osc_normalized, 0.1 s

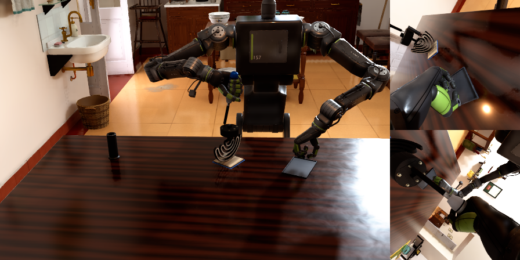R 466 -121 293, 81 54 -25, -59 77 -24, 0, tips 35 64 102, 20 37 69, 5 35 69, -9 31 64, -22 31 61. L 445 141 27, 21 9 -97, 26 95 14, 0, tips 17 -36 106, 19 -58 108, 6 -44 74, -10 -40 66, -22 -39 59. Base. Camera 1986 -103 828, -91 -11 -40, -11 99 -4

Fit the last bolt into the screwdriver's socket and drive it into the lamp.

[0.003, 0.005, -0.007, 0.000, 0.000, 0.000, 1.00, 0.000, 0.000, 0.000, 0.000, 0.000, 0.000, 0.000, 0.000, 0.000, 0.000, 0.000, 0.000, 0.000, 0.000, 0.000, 0.000, 0.000, 0.000, 0.000, 0.000, 0.000, 0.99, 0.000, 0.000, 0.000, 0.000, 0.000, 0.000, 0.000, 0.000, 0.000, 0.000, 0.000, 0.000, 0.000, 0.000, 0.000, 0.000, 0.000, 0.000]
